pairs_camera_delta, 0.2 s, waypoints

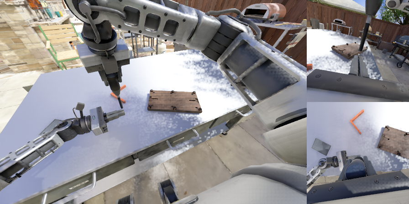R -138 -75 348, -16 47 87, 88 -34 34, 34. L -143 48 462, 89 -29 36, 46 62 -63, 2. Base. Head -18 45. Camera 469, 0 -71 -71

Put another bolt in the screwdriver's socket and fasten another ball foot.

R: position x=+1 y=+3 z=+1 rotation rx=-0.2 ry=+0.2 rz=+0.3 grip=-10 | L: position x=+0 y=+0 z=+0 rotation rx=-0.6 ry=-0.4 rz=+0.0 grip=+3 | base forward=+0 left=+0 turn_left=+0.0 | head pan=+0.5 tilt=+0.0
